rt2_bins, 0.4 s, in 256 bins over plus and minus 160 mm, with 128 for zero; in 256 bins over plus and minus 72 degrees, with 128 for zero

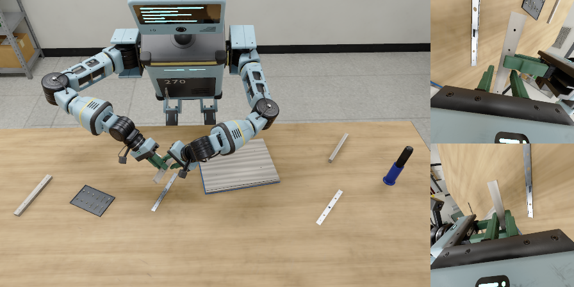R 546 -87 889, 30 64 -71, -30 -64 -71, 14. L 524 -63 889, -31 -63 -71, -30 -64 71, 36. Base. Camera 1350 79 1871, -68 3 -73, 4 100 0

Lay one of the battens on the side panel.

0 128 128 128 128 128 128 255 128 128 128 128 128 129 248 128 128 128
